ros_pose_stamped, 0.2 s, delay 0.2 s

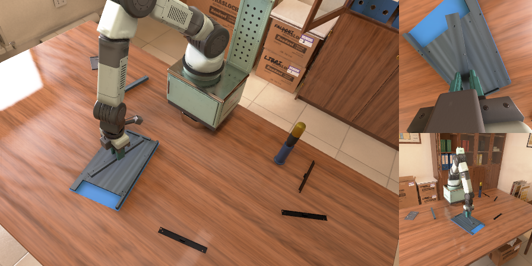R 425 -79 842, 0 0 -100, -13 -99 0, 20. Camera 781 397 1703, -56 -28 -78, -57 81 12
pose: {position: {x: 0.4246, y: -0.0788, z: 0.8419}, orientation: {x: 0.998, y: -0.066, z: -0.001, w: 0.001}}
gripper: {position: 0.0204}

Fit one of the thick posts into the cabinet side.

pose: {position: {x: 0.4316, y: -0.1435, z: 0.8138}, orientation: {x: 0.995, y: 0.098, z: 0.002, w: 0.002}}
gripper: {position: 0.0004}
